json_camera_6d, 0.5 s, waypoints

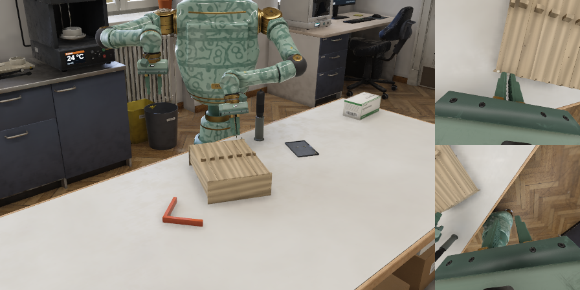R -247 -211 1792, 0 91 41, -100 1 -1, 32. L 75 -50 1856, 10 99 5, -96 11 -24, 6. Base. Camera 834, 0 -91 -41
{"right": {"position": [-0.247, -0.211, 1.792], "rotation": [0.013, 0.413, -0.911, -1.000, 0.008, -0.010], "gripper": 0.032}, "left": {"position": [0.075, -0.050, 1.856], "rotation": [0.245, 0.025, -0.969, -0.964, 0.112, -0.240], "gripper": 0.006}, "base": [0.000, 0.000, 0.000]}

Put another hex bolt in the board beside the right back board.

{"right": {"position": [-0.247, -0.211, 1.792], "rotation": [0.012, 0.413, -0.911, -1.000, 0.008, -0.010], "gripper": 0.032}, "left": {"position": [0.074, -0.046, 1.857], "rotation": [0.231, 0.036, -0.972, -0.964, 0.147, -0.223], "gripper": 0.000}, "base": [0.000, 0.000, 0.000]}
